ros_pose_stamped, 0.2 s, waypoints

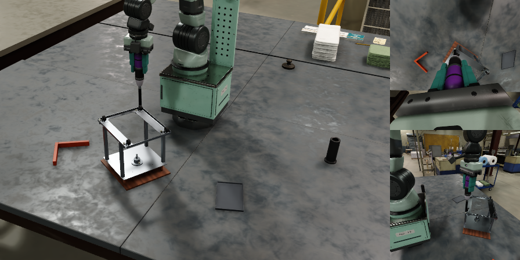R 312 -99 349, 0 0 -100, -21 98 0, 33. Camera 1627 649 1026, -79 -31 -53, -39 92 4
pose: {position: {x: 0.3123, y: -0.0990, z: 0.3490}, orientation: {x: 0.103, y: -0.995, z: 0.000, w: 0.000}}
gripper: {position: 0.0330}

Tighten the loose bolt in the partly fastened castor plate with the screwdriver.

pose: {position: {x: 0.3122, y: -0.0991, z: 0.3459}, orientation: {x: 0.103, y: -0.995, z: 0.000, w: 0.000}}
gripper: {position: 0.0000}
